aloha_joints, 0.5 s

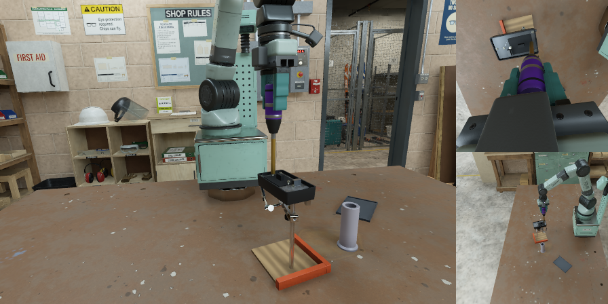R joints -34 13 -22 111 6 57 83, 390 70 362, -1 0 -100, -96 -27 1, 36. Camera 917 -73 391, -97 7 -24, 8 100 -4
[-0.592, 0.220, -0.391, 1.944, 0.099, 1.001, 1.452, 0.39]

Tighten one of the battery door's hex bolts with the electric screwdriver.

[-0.590, 0.227, -0.390, 1.955, 0.102, 0.981, 1.449, 0.28]
